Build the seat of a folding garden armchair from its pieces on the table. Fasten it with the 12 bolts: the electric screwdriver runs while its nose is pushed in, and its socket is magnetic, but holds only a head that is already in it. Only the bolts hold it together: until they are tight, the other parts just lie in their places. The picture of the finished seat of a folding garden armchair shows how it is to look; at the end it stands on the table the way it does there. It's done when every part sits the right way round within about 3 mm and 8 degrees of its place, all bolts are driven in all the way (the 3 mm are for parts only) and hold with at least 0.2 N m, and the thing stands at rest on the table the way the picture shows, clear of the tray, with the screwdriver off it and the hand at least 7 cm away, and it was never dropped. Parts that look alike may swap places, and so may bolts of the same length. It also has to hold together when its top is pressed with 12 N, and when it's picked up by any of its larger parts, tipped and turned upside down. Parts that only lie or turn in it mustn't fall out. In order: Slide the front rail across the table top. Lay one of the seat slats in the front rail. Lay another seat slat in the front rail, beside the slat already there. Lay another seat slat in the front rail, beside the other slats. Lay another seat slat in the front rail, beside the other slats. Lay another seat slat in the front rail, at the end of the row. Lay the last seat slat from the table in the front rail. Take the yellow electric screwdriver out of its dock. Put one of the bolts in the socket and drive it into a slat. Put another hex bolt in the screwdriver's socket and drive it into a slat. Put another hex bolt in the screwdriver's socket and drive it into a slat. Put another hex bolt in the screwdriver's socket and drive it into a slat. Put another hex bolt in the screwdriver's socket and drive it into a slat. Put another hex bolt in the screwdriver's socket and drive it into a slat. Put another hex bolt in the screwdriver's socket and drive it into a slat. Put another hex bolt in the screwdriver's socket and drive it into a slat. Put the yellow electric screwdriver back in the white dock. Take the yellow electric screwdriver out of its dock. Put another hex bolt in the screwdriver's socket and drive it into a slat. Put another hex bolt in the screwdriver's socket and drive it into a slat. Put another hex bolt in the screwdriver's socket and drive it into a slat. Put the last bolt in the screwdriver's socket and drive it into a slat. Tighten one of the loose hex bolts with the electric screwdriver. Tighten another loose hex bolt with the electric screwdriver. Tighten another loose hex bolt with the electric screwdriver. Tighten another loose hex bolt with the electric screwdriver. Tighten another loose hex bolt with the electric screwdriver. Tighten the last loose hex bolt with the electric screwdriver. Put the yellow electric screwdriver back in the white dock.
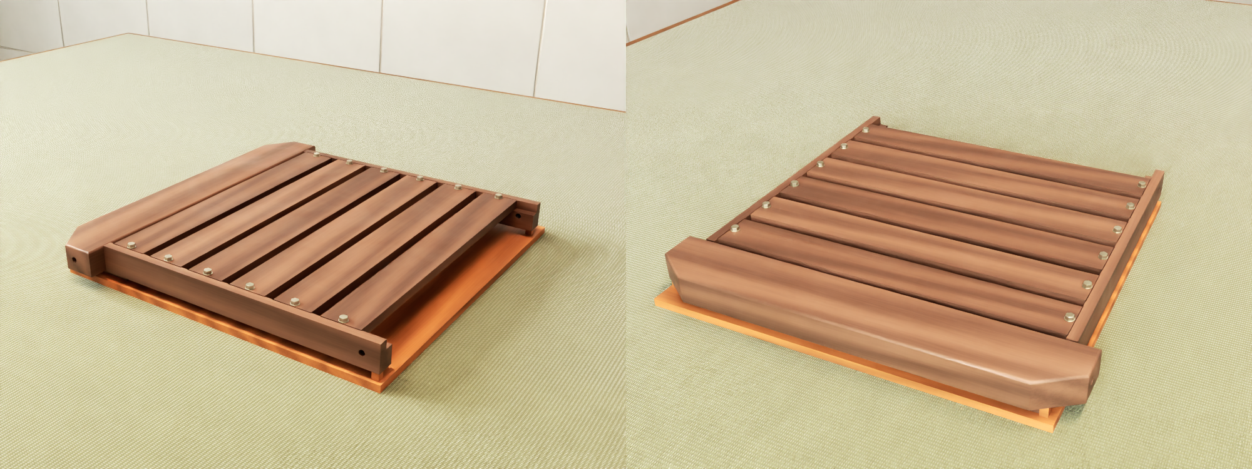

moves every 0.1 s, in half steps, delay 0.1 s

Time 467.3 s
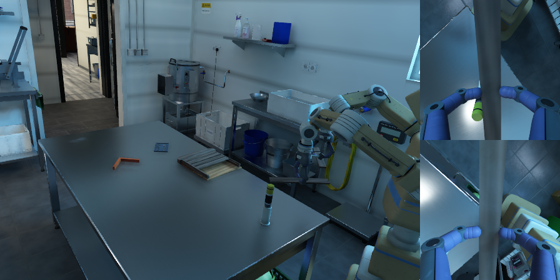C522 R654658616499600499598501482025t500478630i500520630e709575623 L611659550501600500508500400025t500522630i500480630e626576499

B504464548
B505458555
B505455559
Rt500510494 B505450565
B506448569
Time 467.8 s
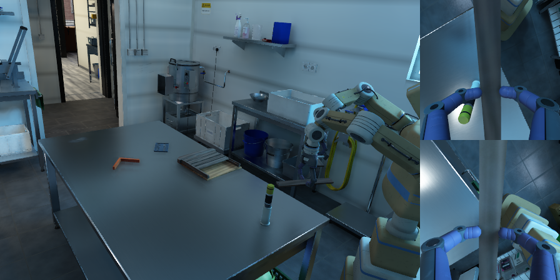C522 R647658619499600499600501499025t500478630i500520630e699575636 L615659546501600500525500403025t500522630i500480629e640576499

B507443575
B508441577
B508438581
B508436584
B509435585
